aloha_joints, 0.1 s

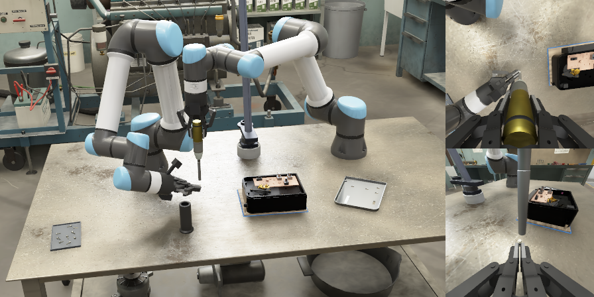R joints -28 14 132 86 52 19, 373 -265 69, -32 87 -39, 94 34 0, 2. L joints 55 32 59 91 90 44, 367 -242 282, 0 -1 -100, 19 98 0, 37. Camera 2127 -376 1045, -90 11 -43, 14 99 -3
[0.952, 0.551, 1.029, 1.591, 1.569, 0.763, 0.43, -0.481, 0.248, 2.308, 1.497, 0.903, 0.338, 0.02]

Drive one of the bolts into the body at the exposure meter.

[0.957, 0.551, 1.049, 1.609, 1.571, 0.908, 0.32, -0.481, 0.247, 2.308, 1.497, 0.903, 0.338, 0.01]
